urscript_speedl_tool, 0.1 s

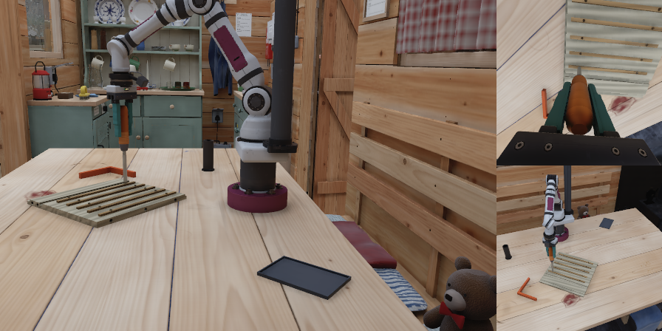R -367 209 1340, 0 100 0, -57 0 -82, 30. Camera 1149, 1 22 98, 100 -2 0

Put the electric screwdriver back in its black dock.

speedl(in_tool([0.004, -0.031, -0.052, 0.00, 0.00, 0.00]), a=5)
rq_move(253)
